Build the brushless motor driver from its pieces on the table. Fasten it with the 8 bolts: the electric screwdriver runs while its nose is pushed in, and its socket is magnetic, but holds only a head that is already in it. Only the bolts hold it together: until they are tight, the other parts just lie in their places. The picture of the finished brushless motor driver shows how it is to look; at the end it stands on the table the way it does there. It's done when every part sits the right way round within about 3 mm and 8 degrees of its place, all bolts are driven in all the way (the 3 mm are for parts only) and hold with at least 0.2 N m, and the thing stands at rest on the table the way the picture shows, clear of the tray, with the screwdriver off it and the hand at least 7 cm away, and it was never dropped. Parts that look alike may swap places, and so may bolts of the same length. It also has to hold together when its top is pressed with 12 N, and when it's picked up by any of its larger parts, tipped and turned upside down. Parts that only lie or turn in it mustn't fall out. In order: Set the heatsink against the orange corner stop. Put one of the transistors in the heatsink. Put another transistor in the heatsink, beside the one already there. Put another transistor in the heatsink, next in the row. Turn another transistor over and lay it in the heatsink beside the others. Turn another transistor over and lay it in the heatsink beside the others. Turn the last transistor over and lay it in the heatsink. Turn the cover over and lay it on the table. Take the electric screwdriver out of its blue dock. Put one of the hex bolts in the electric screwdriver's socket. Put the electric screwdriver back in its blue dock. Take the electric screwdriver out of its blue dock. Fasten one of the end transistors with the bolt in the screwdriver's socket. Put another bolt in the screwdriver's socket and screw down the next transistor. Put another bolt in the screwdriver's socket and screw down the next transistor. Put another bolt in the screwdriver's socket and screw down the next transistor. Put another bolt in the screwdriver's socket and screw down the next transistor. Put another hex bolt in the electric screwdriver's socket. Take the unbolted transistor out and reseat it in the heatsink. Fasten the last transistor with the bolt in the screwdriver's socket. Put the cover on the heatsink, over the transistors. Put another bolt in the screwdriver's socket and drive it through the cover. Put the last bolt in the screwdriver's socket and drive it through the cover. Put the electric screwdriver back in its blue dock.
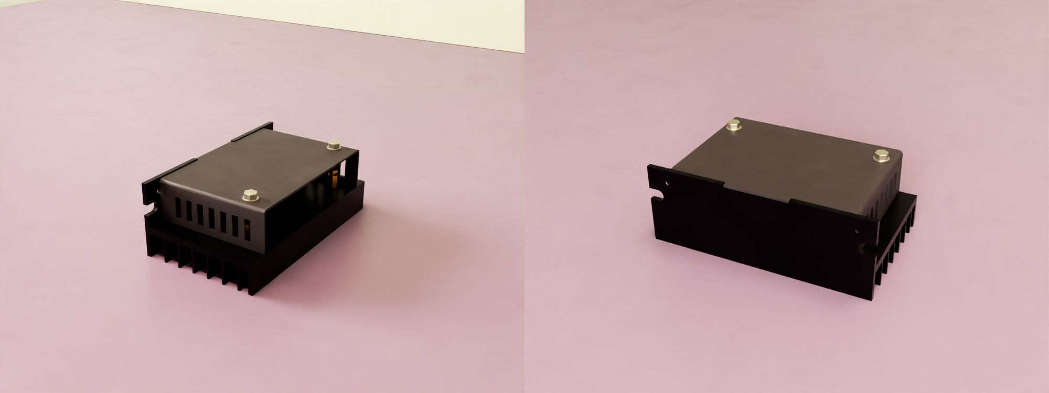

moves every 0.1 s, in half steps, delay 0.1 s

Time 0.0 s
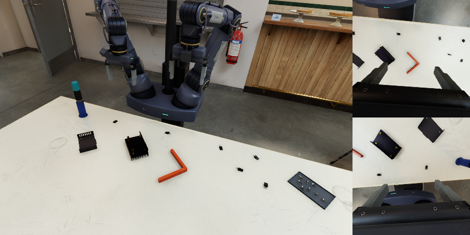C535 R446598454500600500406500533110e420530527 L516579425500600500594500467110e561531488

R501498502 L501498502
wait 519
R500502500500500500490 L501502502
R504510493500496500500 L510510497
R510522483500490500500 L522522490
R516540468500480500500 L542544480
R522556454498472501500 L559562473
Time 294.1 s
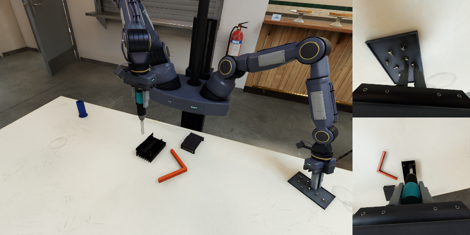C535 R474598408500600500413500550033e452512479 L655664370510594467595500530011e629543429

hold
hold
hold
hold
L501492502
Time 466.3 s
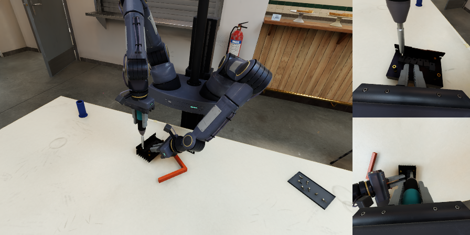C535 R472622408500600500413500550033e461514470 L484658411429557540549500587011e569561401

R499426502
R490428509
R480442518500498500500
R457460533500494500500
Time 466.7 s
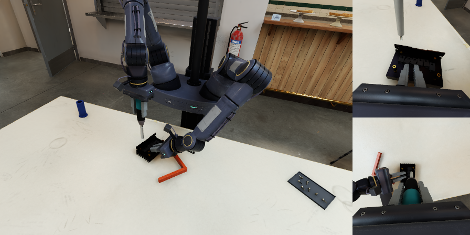C535 R472610408500600500413500550033e461510476 L484658411429557540549500587011e569561401

R435476550500488500500
R419488560500486500500
R418492563500486500500
R415494566500488500500
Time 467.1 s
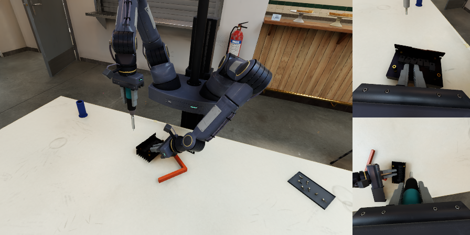C535 R462603416500600499411500545033e455507487 L484658411428557540549500587011e569561401

R415494568501486502500
R415494568502486501500
R415494566502486499500
R413496566500486500500
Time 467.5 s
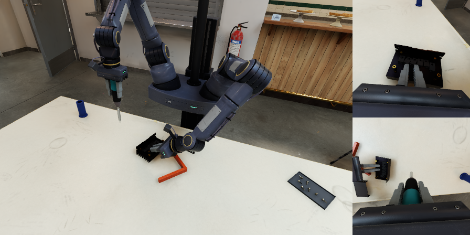C535 R442602431500600499406500534033e451505500 L484658411429557540549500587011e569561401

R413496568500486500500
R413496568501486502500
R413498566501488502500
R413496566500486500500
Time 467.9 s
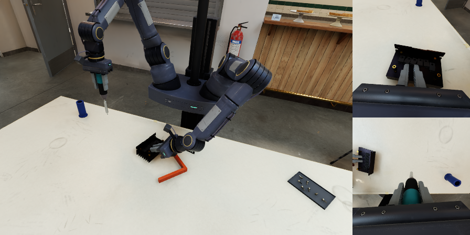C535 R423602444500600499403500525033e449505509 L484658411429557540549500587011e569561401

R415494568500486500500
R415492568501486502500
R415492568501486502500
R415494566500486500500
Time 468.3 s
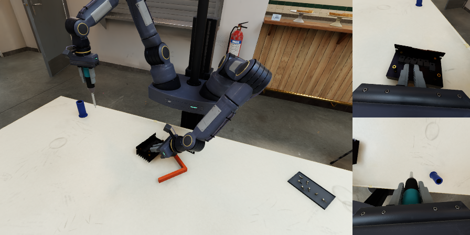C535 R405601458500600499401500515033e447505513 L484658411429557540549500587011e569561401

R415494566500486500500
R417494565501486502500
R427492558501488502500
R445494547501492502500
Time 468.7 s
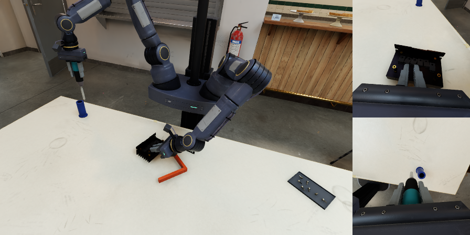C535 R387601471500600499400501505033e444507513 L484658411429557540549500587011e569561401

R465496531501494502500
R484496517
hold
hold
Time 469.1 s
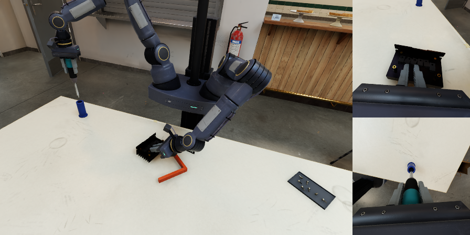C535 R377600479500600499400500500033e441508512 L484658411429557540549500587011e569561401

hold
hold
hold
hold
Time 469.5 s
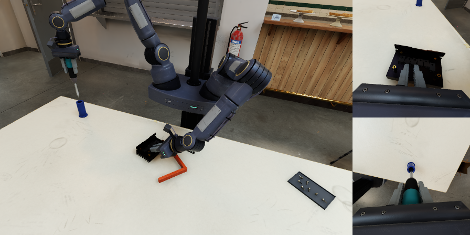C535 R377601479500600499400500500033e441508512 L484658411429557540549500587011e569561401

hold
hold
hold
hold
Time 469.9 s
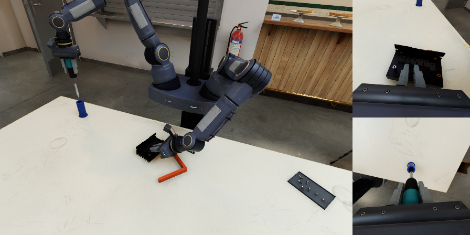C535 R377601479500600499400500500033e441508512 L484658411429557540549500587011e569561401

hold
hold
hold
hold
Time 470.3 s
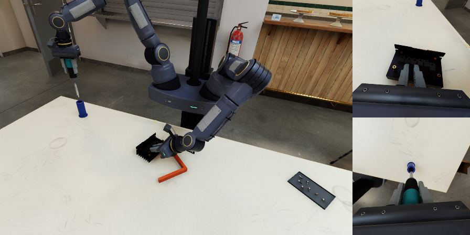C535 R378601479500600499400500500033e441508512 L484658411429557540549500587011e569561401

hold
hold
hold
hold
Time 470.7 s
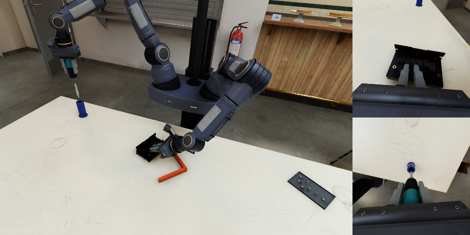C535 R378601479500600499400500500033e441508512 L484658411429557540549500587011e569561401

hold
hold
hold
hold
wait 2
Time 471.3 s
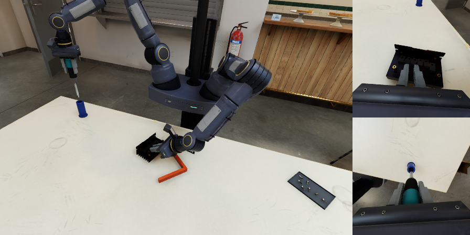C535 R378601479500600499400500500033e441508512 L484658411429557540549500587011e569561401

hold
hold
hold
hold
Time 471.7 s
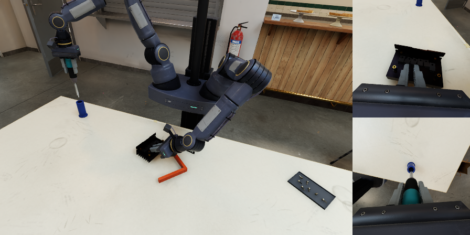C535 R378601479500600499400500500033e441508512 L484658411429557540549500587011e569561401

hold
hold
hold
hold
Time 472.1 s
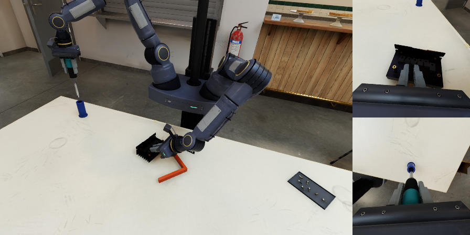C535 R378601479500600499400500500033e441508512 L484658411429557540549500587011e569561401

hold
hold
hold
hold
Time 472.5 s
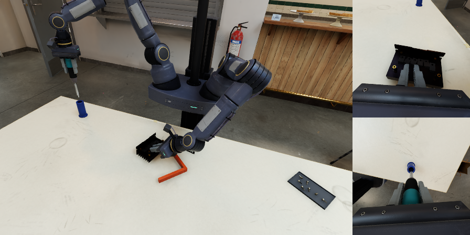C535 R378601479500600499400500500033e441508512 L484658411429557540549500587011e569561401

hold
hold
hold
hold
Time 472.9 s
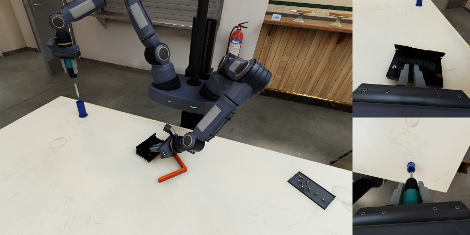C535 R378601479500600499400500500033e441508512 L484658411429557540549500587011e569561401

hold
hold
hold
hold
hold
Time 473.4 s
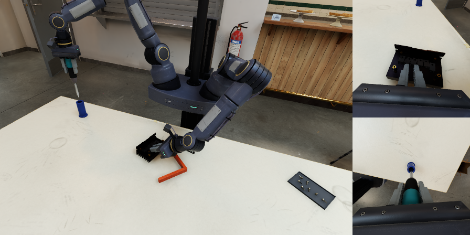C535 R378601479500600499400500500033e441508512 L484658411429557540549500587011e569561401

hold
R502500499
R502504499
R502512499
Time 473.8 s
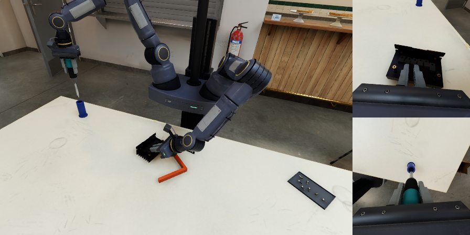C535 R377601479500600499400500500033e441508512 L484658411429557540549500587011e569561401

R503518497
R503524497499500498500
R502524499
R501524502
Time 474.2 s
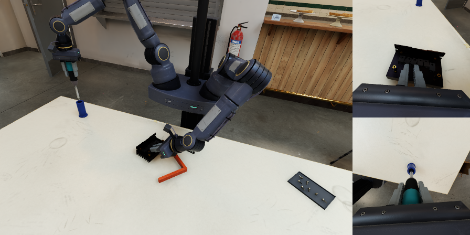C535 R378605478500600499400500500033e439509510 L484658411429557540549500587011e569561401

R502526501
R502528499
R502532499
R502538499
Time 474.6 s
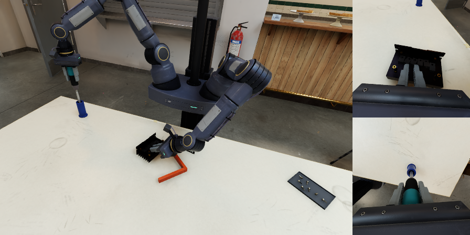C535 R377611478501600499400501500033e437511508 L484658411429557540549500587011e569561401

R502540501
R502540501
R503538503
R503532503
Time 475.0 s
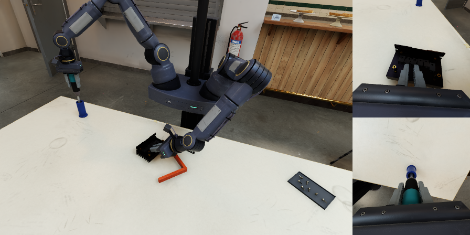C535 R377620478501600499400501500033e433514505 L484658411429557540549500587011e569561401

R502520501
R502508499
hold
R502496501
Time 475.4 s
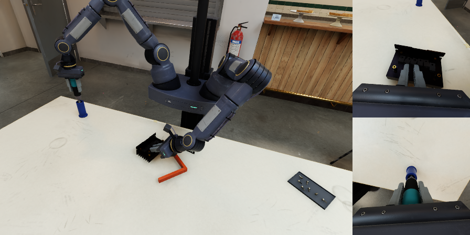C535 R377626478501600499400501500033e431516504 L484658411429557540549500587011e569561401

hold
hold
hold
hold
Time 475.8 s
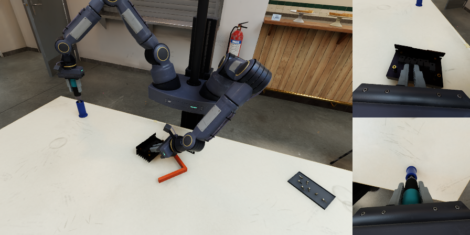C535 R377626478501600499400501500033e431516504 L484658411429557540549500587011e569561401

R502498501
R502500501
R502502501
R502502501
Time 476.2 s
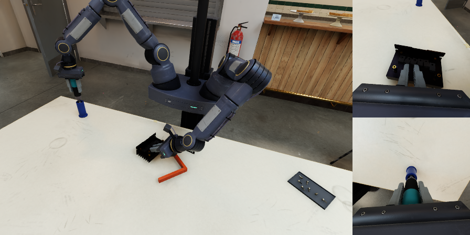C535 R377627478501600499400501500033e431516504 L484658411429557540549500587011e569561401

R502502501
R502502501
R502502501
R504504501
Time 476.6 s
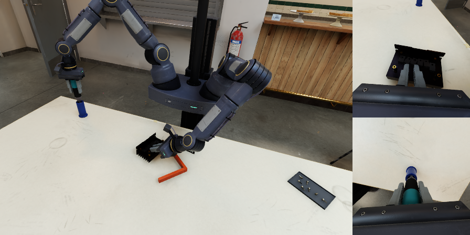C535 R377628478501600499400501500033e430516503 L484658411429557540549500587011e569561401

R504504501
R502504501
R502502501
R502502501
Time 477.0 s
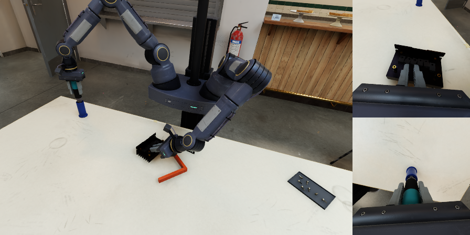C535 R377629478501600499400501500033e430517503 L484658411429557540549500587011e569561401

R502502501
R502504501
R502496501 L502498501500500500500
hold
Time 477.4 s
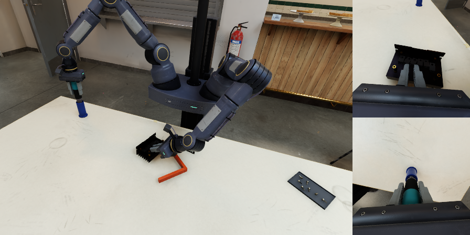C535 R378630478501600499400501500033e429517502 L484658411429557540549500587011e569561401

hold
hold
hold
hold
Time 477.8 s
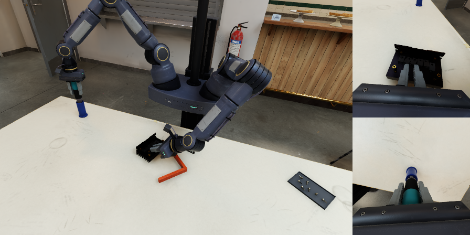C535 R378630478501600499400501500033e429517503 L484658411429558540549500587011e570561401

hold
hold
hold
hold
hold
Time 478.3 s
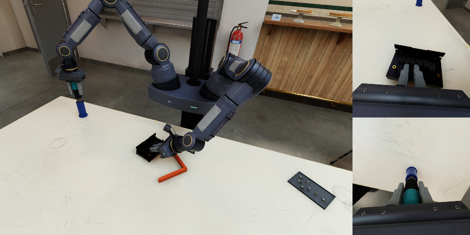C535 R378630478501600499400501500033e429517503 L484658411429558540549500587011e569561401

hold
hold
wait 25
R502498501500500500515
hold
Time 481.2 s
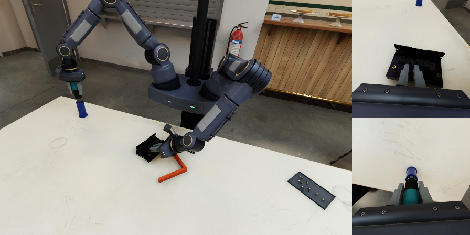C535 R378630478501600499400501500033e429517503 L484658411429558540549500587011e569561401

hold
hold
hold
hold
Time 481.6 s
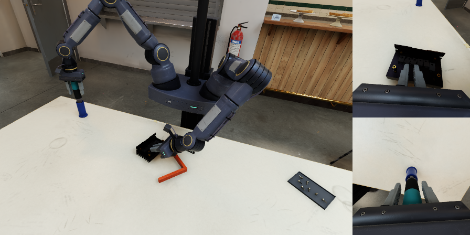C535 R378630478501600499400501500048e429517503 L484658411429558540549500587011e569561401

hold
hold
hold
R502500506
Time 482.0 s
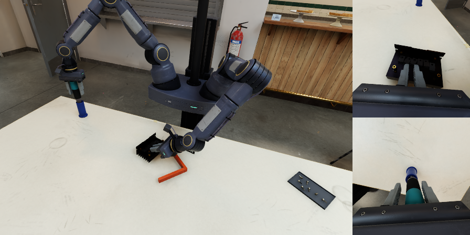C535 R378630478501600499400501500048e429517503 L484658411429558540549500587011e569561401

R502502508
R502504508
R502502508
R502500506
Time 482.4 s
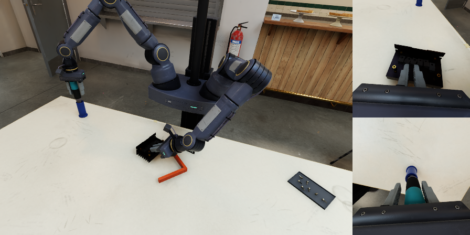C535 R378631479501600499400501500048e429517503 L484658411429558540549500587011e569561401

hold
hold
R502498501
hold
hold
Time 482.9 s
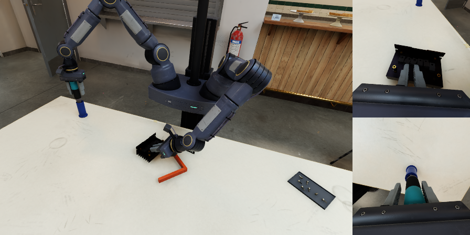C535 R378631480501600499400501500048e429517503 L484658411429558540549500587011e569561401

hold
hold
hold
hold
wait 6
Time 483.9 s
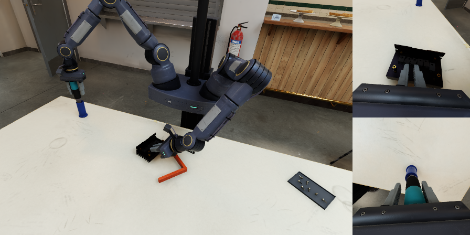C535 R378631480501600499400501500048e429517503 L484658411429558540549500587011e569561401

hold
hold
hold
hold
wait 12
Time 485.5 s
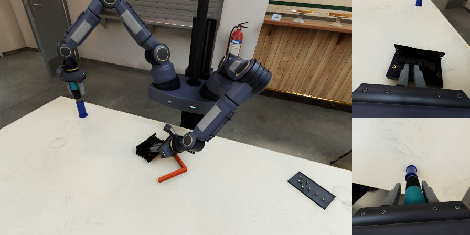C535 R378631480501600499400501500048e429517503 L484658411429558540549500587011e569561401

hold
hold
hold
hold
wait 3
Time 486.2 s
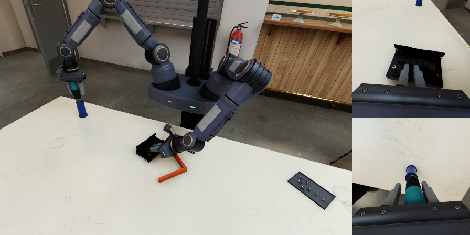C535 R378631480501600499400501500048e429517503 L484658411429558540549500587011e569561401

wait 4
R502498501501500502488
hold
hold
hold
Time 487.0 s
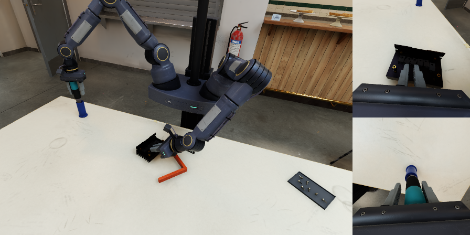C535 R378631480500600499400500500048e429517503 L484658411429558540549500587011e569561401

hold
R502500501
hold
R502502499502500499500
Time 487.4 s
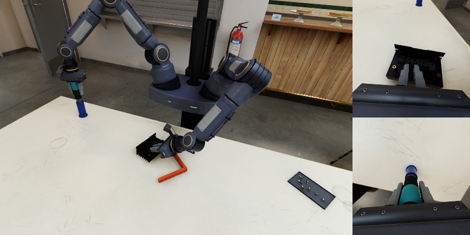C535 R378631480500600499400500500036e429517503 L484658411429558540549500587011e569561401

hold
R502500499502500499500
hold
hold
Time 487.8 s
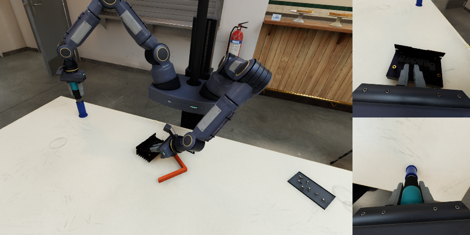C535 R378632479501600500400501500036e429518502 L484658411429558540549500587011e569561401

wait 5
R502500501
hold
R502502501
hold
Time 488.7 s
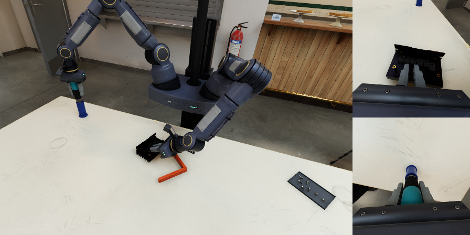C535 R378632479501600501400501500036e429518502 L484658411429558540549500587011e569561401

R502502501
hold
R502500501
R501500502
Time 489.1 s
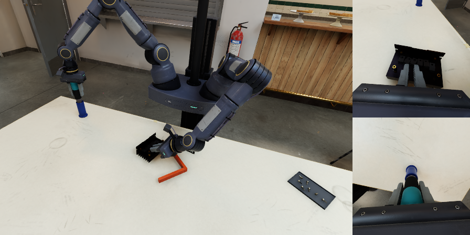C535 R378633479501600501400501500036e428518502 L484658411429558540549500587011e569561401

R501502502
R502498501
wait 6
R502498501500500500464
hold
hold
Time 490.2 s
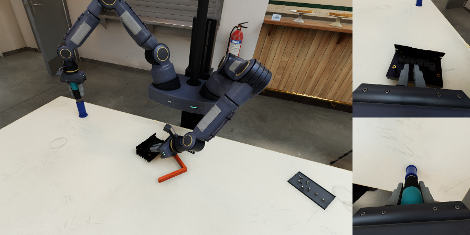C535 R378633480501600501400501500036e428518502 L484658411429558540549500587011e569561401

hold
hold
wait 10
R502494501
R501490502
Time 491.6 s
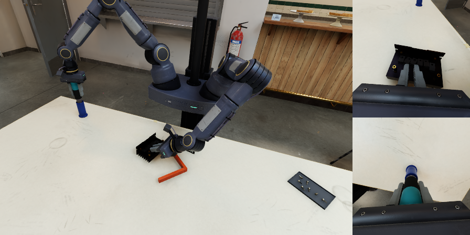C535 R378633480501600501400501500033e428518502 L484658411429558540549500587011e569561401

R501478502
R502466501
R502450501
R502440501
